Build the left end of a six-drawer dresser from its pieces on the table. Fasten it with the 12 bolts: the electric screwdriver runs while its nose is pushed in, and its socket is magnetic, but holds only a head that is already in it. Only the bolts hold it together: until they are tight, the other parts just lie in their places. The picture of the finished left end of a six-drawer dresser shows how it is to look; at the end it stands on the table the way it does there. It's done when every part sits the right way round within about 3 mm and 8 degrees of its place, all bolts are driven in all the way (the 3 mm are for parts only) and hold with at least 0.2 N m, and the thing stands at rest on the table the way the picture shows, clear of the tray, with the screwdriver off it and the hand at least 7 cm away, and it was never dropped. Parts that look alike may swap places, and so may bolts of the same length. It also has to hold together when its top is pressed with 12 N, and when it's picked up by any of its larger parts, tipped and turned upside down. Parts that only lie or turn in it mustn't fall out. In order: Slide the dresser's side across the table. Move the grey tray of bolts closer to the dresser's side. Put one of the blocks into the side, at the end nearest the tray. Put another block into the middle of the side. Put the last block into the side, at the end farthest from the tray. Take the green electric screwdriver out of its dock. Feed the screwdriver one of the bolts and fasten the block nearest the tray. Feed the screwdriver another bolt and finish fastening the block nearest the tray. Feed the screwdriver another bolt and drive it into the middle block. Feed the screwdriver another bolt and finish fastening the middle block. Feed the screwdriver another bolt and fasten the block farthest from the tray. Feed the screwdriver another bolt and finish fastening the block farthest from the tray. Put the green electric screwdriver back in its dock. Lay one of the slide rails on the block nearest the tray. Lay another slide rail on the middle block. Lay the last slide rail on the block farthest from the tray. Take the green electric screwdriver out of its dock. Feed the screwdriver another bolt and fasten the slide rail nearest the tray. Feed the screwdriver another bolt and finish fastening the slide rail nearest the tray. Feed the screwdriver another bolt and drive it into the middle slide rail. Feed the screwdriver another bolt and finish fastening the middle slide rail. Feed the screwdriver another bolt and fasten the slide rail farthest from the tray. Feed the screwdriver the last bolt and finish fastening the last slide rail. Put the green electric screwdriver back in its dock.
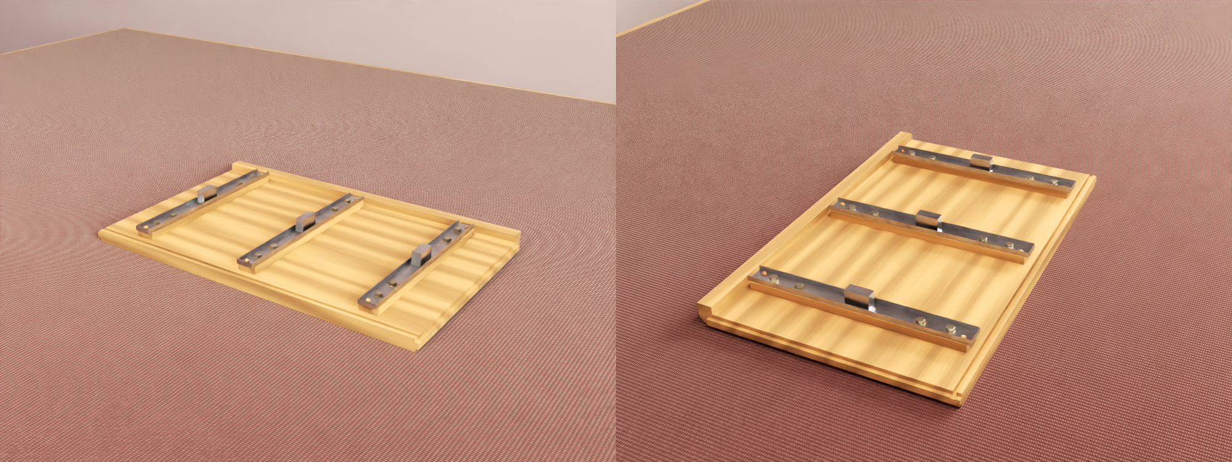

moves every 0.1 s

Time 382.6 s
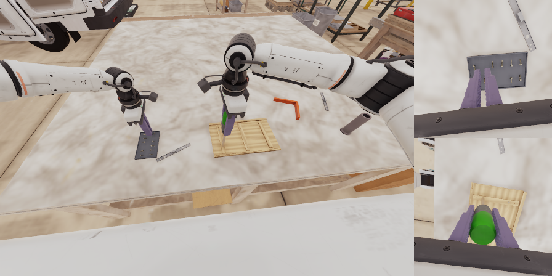C555 R519608330499600500486499599038e589544304 L433632346500600499514499401009e401531286

hold
hold
R501504500
hold
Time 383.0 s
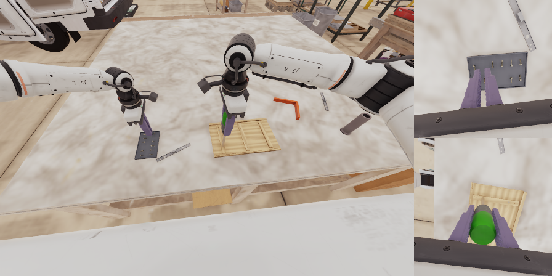C555 R519608330499600500486499599038e589544304 L433632346500600499514499401009e401531286

hold
R500504499
hold
hold
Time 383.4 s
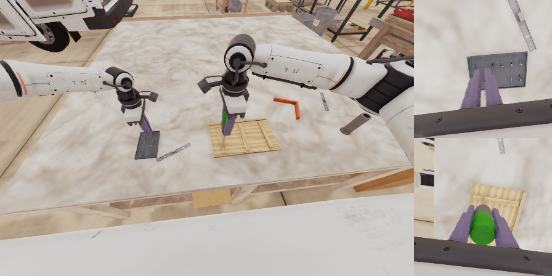C555 R519608330499600501486499599038e589544304 L433632346500600499514499401009e401531286

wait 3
L499501500
R501505500 L497504500500499500500
L494507499500498500500
L490511499500497500500
